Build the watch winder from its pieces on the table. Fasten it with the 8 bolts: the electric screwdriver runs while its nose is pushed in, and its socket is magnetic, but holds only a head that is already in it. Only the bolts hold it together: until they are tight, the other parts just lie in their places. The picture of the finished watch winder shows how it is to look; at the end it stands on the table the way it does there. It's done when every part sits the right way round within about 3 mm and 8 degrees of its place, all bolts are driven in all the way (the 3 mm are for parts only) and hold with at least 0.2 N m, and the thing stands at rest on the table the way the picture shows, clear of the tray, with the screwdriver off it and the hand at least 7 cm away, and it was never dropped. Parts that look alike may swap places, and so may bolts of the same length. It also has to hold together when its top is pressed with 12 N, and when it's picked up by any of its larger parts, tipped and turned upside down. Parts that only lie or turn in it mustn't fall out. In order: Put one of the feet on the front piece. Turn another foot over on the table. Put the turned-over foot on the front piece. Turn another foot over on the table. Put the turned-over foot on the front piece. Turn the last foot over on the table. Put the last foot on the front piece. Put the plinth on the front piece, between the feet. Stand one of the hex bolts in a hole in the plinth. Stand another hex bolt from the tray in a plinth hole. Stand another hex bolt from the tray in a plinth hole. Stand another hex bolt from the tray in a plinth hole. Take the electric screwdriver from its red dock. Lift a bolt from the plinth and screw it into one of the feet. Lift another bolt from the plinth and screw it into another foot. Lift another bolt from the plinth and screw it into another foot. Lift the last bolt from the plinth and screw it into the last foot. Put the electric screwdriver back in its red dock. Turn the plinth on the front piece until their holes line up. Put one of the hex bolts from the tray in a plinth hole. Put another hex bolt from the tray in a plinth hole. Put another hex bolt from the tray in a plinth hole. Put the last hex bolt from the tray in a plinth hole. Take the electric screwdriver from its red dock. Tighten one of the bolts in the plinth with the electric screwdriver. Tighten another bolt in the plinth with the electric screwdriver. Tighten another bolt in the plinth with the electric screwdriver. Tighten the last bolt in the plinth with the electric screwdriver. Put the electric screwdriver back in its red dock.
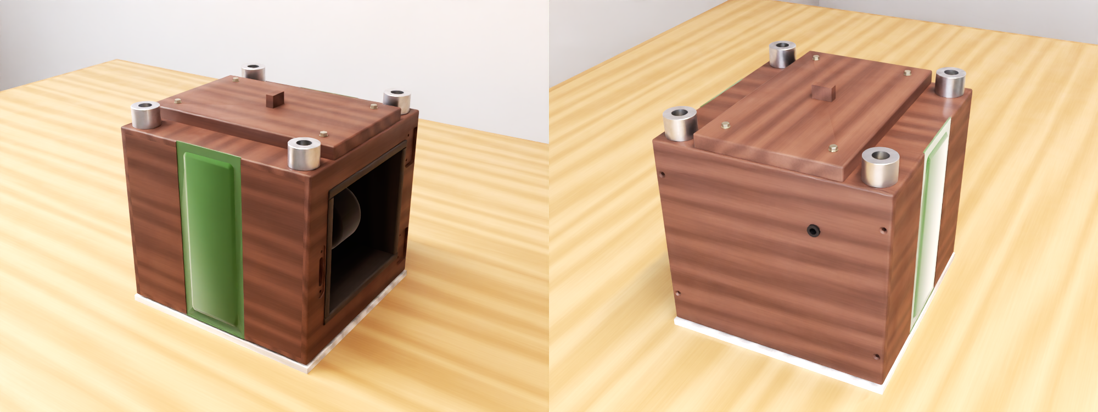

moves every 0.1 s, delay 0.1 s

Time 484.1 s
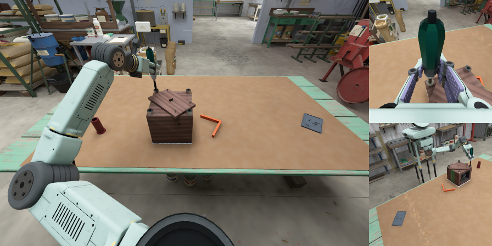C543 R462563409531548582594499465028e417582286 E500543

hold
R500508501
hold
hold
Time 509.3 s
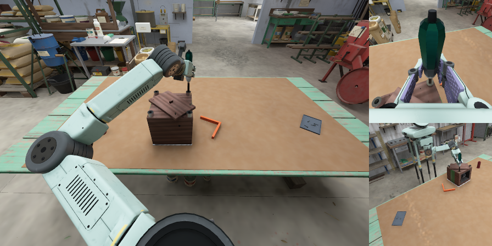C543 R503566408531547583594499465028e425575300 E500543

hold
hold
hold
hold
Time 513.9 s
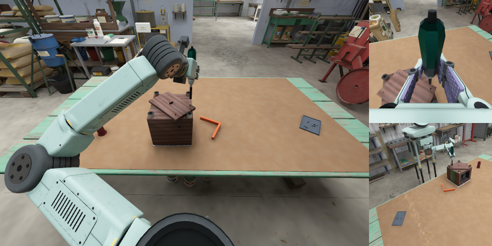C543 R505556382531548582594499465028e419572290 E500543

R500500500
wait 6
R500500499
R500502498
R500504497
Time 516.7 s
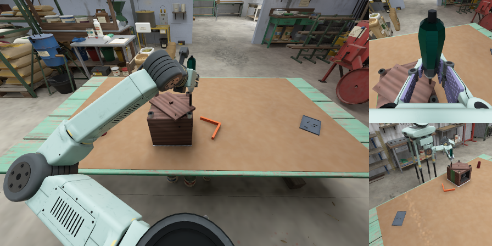C543 R505563379531549582594499465028e418576288 E500543

R500504500
hold
R501504501
hold
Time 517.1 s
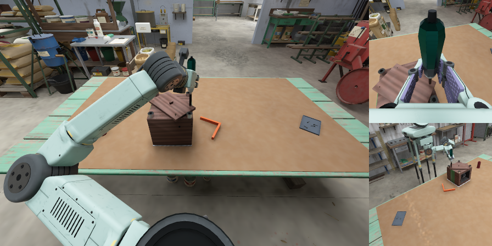C543 R505563379531548582594499465028e418576288 E500543

hold
R500501500
R500500500
R500499500
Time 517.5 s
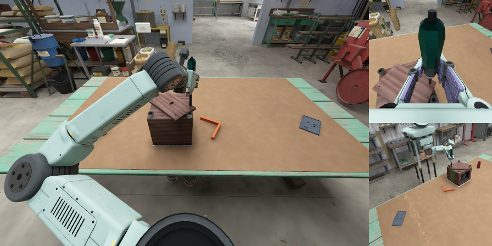C543 R505563379531549582594499465028e418577288 E500543

R500499500
hold
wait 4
R500498500
R500496500
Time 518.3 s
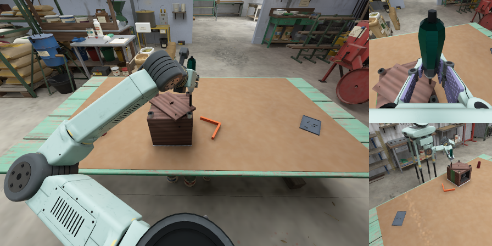C543 R505563379531549581594498465028e418576288 E500543

R499492500
R499487500
R500485496
R499486487
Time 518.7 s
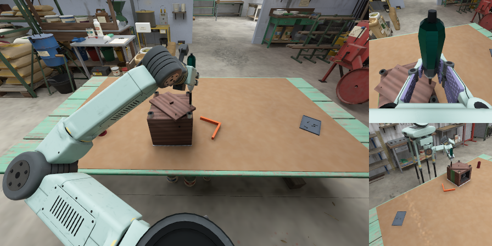C543 R505560380532549581594498465028e418574288 E500543

R498490479
R498495474
R498499477
R499500484
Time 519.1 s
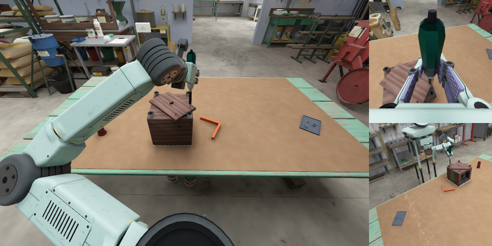C543 R504556372531549581594498465028e416572285 E500543

R499500490500500500500
R500500493
R500499495
hold
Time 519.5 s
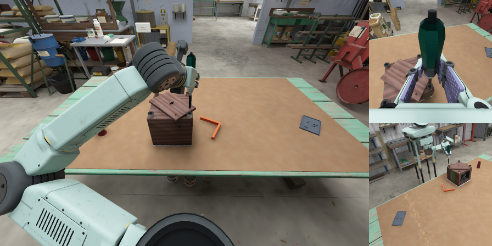C543 R504556366531549581594499465028e415573282 E500543

hold
hold
hold
hold
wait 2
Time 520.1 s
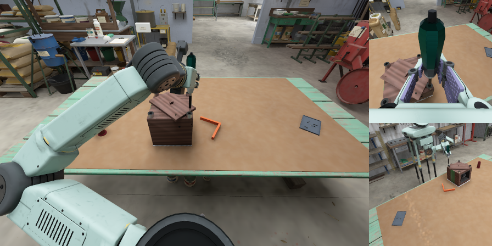C543 R504556366531549581594499465028e415572282 E500543

hold
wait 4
R499500500
R499502500
R499503500
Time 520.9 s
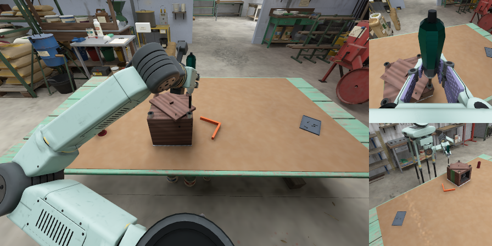C543 R504557366531549581594499465028e415573281 E500543

R499504500
R500504500
R500504499
R500505499
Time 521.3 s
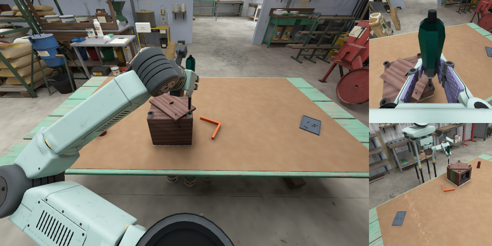C543 R504559366531549581594499465028e415574281 E500543

R500505499
R500505500
R500504500
R500504499
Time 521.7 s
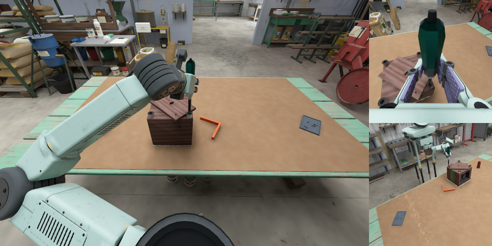C543 R504561366531549581594499465028e414576280 E500543

R500505499
R500499500
hold
hold
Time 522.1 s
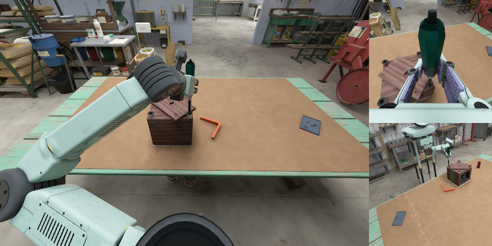C543 R504561366531549581594499465028e414577280 E500543

hold
R500499499
hold
hold
hold
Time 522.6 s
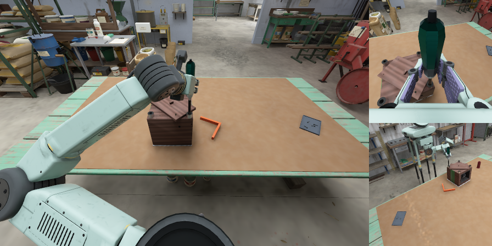C543 R504561366531549581594499465028e414576280 E500543

hold
R499500500
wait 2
R499500499
R500500499
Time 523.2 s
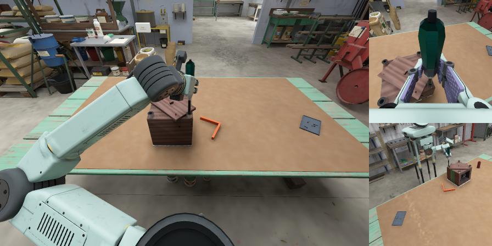C543 R503562366531549581594498465028e414577280 E500543

hold
R501499500
R501499500
R501499501
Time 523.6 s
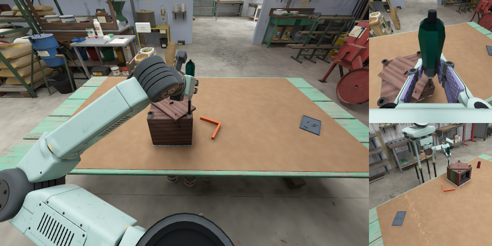C543 R503562366531549581594499465028e414577280 E500543

R500499501
R499499501
R498499500
R498499499
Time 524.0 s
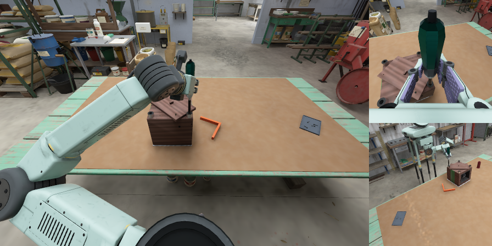C543 R503562366531549581594499465028e414576280 E500543

R499500498
R501500498
R502500498
R502499499
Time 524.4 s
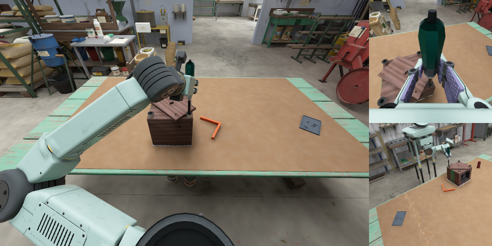C543 R503562366531549581594498465028e414577280 E500543

R502499500
R500499501
R499500501
R499501500
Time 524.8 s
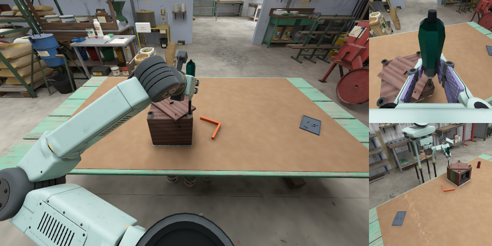C543 R504562366531549581594499465028e414576280 E500543

hold
R500502499
R499502500
hold
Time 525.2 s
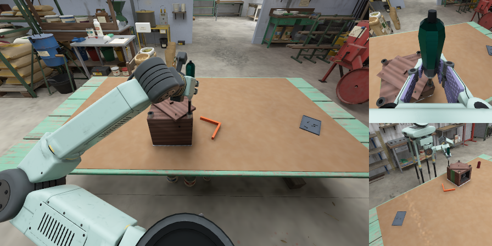C543 R504563366531549581594499465028e414577280 E500543

hold
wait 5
R500501499
R500503499
R500504500
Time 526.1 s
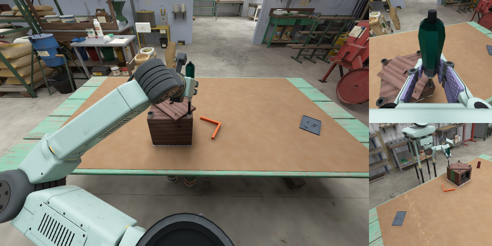C543 R503563366531549581594499465028e414578280 E500543

R500503500
R499503500
R499503500
R500499500
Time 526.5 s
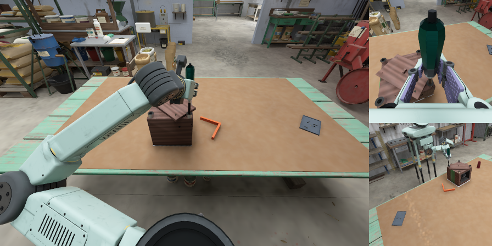C543 R503565366531549582594498465028e414579280 E500543

hold
hold
hold
hold
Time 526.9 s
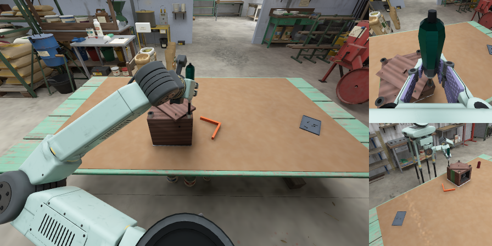C543 R503564366531549581594499465028e414578280 E500543

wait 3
R500501500
R500503500
R500506500
hold
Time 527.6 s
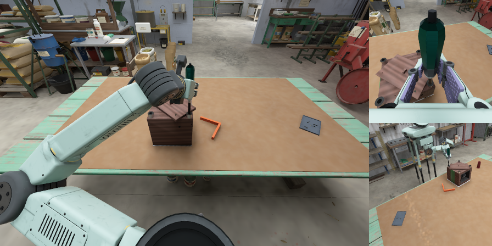C543 R503564366531549582594499465028e414579280 E500543

R500505501
hold
R500505501
hold
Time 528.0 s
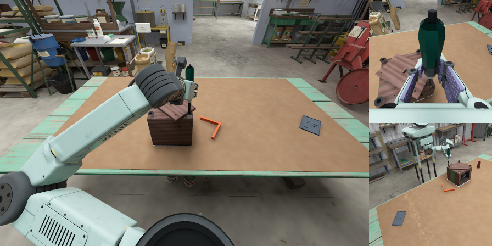C543 R503565366531548582594499465028e414580280 E500543

R500505501
R500505501
hold
R500506501
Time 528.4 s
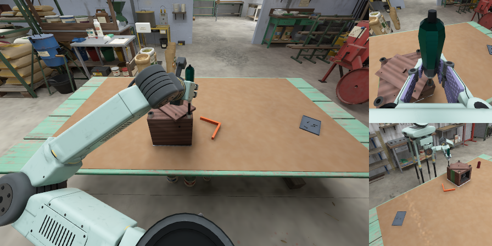C543 R503565366532548582594498465028e414580279 E500543

hold
hold
hold
hold
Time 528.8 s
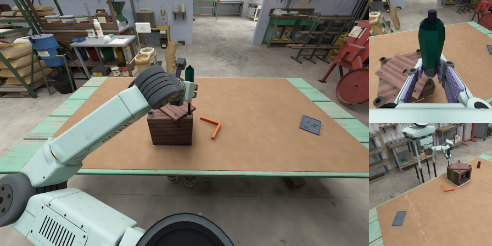C543 R503566366532548582594498465028e414580279 E500543

R501505501
R501506501
hold
hold
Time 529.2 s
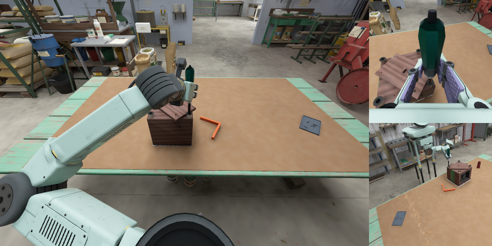C543 R503566366531548582594498465028e414580279 E500543

hold
hold
R500506501
hold
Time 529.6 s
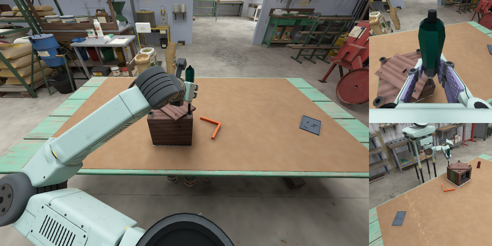C543 R503566366531548582594498465028e414580279 E500543

hold
hold
hold
R500506501
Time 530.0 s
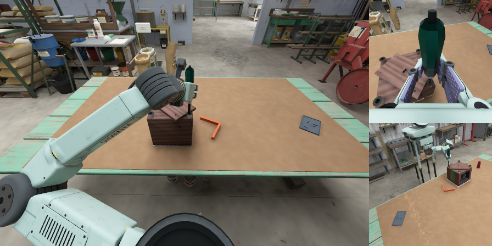C543 R503566366532548582594498465028e414581279 E500543

hold
hold
R501506501
hold
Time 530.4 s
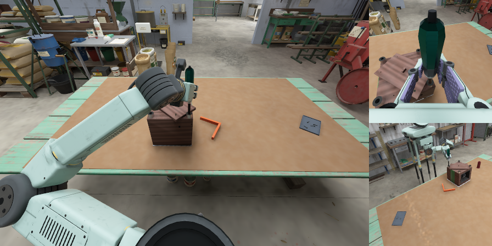C543 R503566366532548582594498465028e414581279 E500543

hold
hold
R500506501
hold
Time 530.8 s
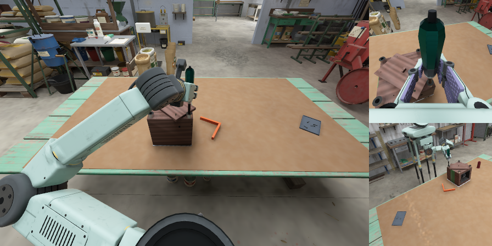C543 R503567366531548582594498465028e414581279 E500543

hold
hold
R501506501
hold
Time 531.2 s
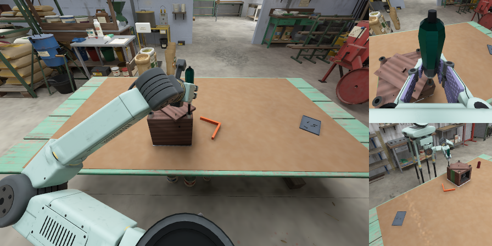C543 R503567366532548582594498465028e414581279 E500543

hold
R500506501
hold
hold
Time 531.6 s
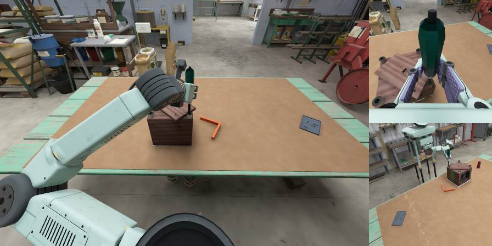C543 R503567366532548582594498465028e414581279 E500543

R501506501
hold
hold
hold
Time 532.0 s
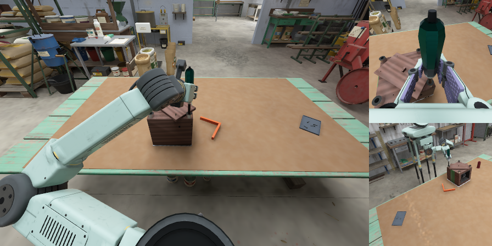C543 R503567366531548582594498466028e414581279 E500543

R500507501
R500506501
hold
R500506501499500501500
